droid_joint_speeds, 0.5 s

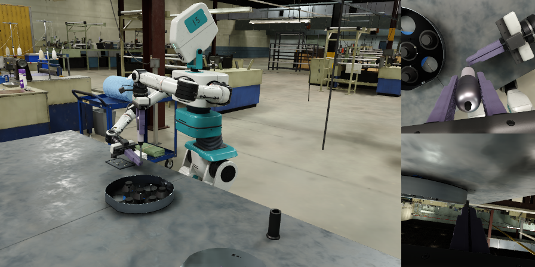R joints 53 24 -79 71 -42 56 -97, 419 86 833, -27 91 -32, -96 -29 0, 1. L joints 100 31 -87 107 -79 95 71, 414 98 1000, 1 -1 -100, -10 -100 0, 36. Torso joints 352. Base. Camera 931 1531 1409, -49 -83 -27, -86 50 3

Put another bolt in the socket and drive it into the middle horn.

[0.00, 0.00, 0.00, 0.01, 0.00, 0.00, 0.00, 0.83, 0.00, 0.00, 0.00, 0.00, 0.00, 0.00, 0.00, 1.00, 0.000, 0.000, 0.000, 0.000]
